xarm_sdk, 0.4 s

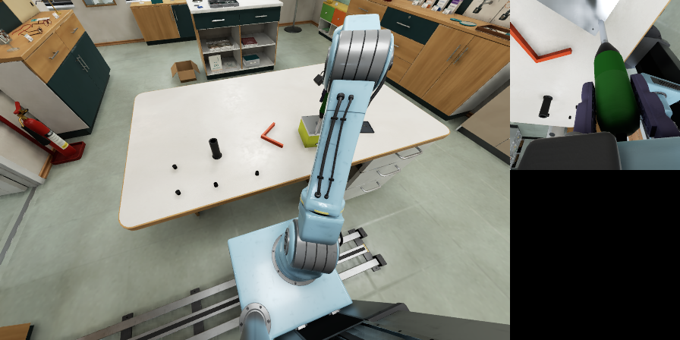R 520 -284 1020, -9 14 -99, -82 -57 -1, 36. Base. Camera 9 163 1407, 55 -17 -81, -30 -95 0
arm.set_servo_cartesian([520.1, -283.6, 1019.9, -179.6, 9.8, -54.9])
arm.set_gripper_position(431)
base.move(0.0, 0.0, 0.0)

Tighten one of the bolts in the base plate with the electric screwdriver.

arm.set_servo_cartesian([520.3, -283.7, 1019.4, -179.6, 10.0, -55.0])
arm.set_gripper_position(315)
